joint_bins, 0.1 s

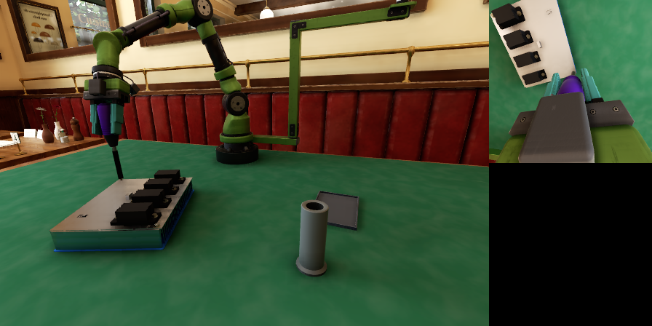R joints 50 16 27 103 -7 56 -61, 419 -159 185, 32 10 -94, 29 -96 0, 41. Camera 831 410 283, -86 -40 -31, -40 91 -4

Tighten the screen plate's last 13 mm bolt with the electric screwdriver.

128 128 128 128 128 128 128 3
